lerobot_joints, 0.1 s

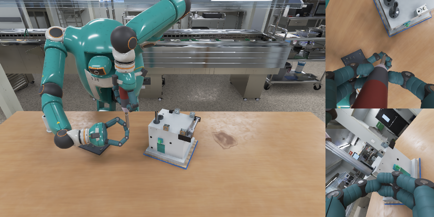R joints 69 8 -40 42 -46 66 -139, 507 191 153, -22 98 -1, 63 13 -76, 0, tips 0 -6 129, 12 4 130, -12 4 130. L joints 131 60 -118 86 -48 75 74, 510 191 268, -12 -10 -99, 78 60 -15, 21, tips 0 19 129, 12 -17 130, -12 -20 130. Torso joints 457. Base. Camera 1057 323 607, -84 0 -54, 0 100 0
{"right_j1.pos": 69.1, "right_j2.pos": 7.8, "right_j3.pos": -40.3, "right_j4.pos": 42.1, "right_j5.pos": -46.1, "right_j6.pos": 65.8, "right_j7.pos": -138.6, "right_grip.pos": 0, "right_thumb_x.pos": 0.0, "right_thumb_y.pos": -6.2, "right_thumb_z.pos": 128.5, "right_index_x.pos": 11.5, "right_index_y.pos": 3.8, "right_index_z.pos": 129.9, "right_middle_x.pos": -11.5, "right_middle_y.pos": 4.2, "right_middle_z.pos": 129.7, "left_j1.pos": 131.5, "left_j2.pos": 59.8, "left_j3.pos": -117.7, "left_j4.pos": 85.9, "left_j5.pos": -47.8, "left_j6.pos": 74.6, "left_j7.pos": 74.1, "left_grip.pos": 17, "left_thumb_x.pos": 0.0, "left_thumb_y.pos": 19.4, "left_thumb_z.pos": 128.7, "left_index_x.pos": 11.5, "left_index_y.pos": -16.8, "left_index_z.pos": 130.4, "left_middle_x.pos": -11.5, "left_middle_y.pos": -20.5, "left_middle_z.pos": 129.5, "t1.pos": 457.0, "forward.pos": 0.0, "left.pos": 0.0, "turn_left.pos": 0.0}

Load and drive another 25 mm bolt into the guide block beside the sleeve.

{"right_j1.pos": 69.1, "right_j2.pos": 7.8, "right_j3.pos": -40.3, "right_j4.pos": 42.1, "right_j5.pos": -46.1, "right_j6.pos": 65.8, "right_j7.pos": -138.6, "right_grip.pos": 0, "right_thumb_x.pos": 0.0, "right_thumb_y.pos": -6.2, "right_thumb_z.pos": 128.2, "right_index_x.pos": 11.5, "right_index_y.pos": 3.3, "right_index_z.pos": 129.6, "right_middle_x.pos": -11.5, "right_middle_y.pos": 3.6, "right_middle_z.pos": 129.5, "left_j1.pos": 131.6, "left_j2.pos": 59.7, "left_j3.pos": -117.7, "left_j4.pos": 85.8, "left_j5.pos": -47.7, "left_j6.pos": 74.8, "left_j7.pos": 74.1, "left_grip.pos": 5, "left_thumb_x.pos": 0.0, "left_thumb_y.pos": 7.7, "left_thumb_z.pos": 122.5, "left_index_x.pos": 11.5, "left_index_y.pos": -4.7, "left_index_z.pos": 122.4, "left_middle_x.pos": -11.5, "left_middle_y.pos": -11.2, "left_middle_z.pos": 125.3, "t1.pos": 457.1, "forward.pos": 0.0, "left.pos": 0.2, "turn_left.pos": 0.0}
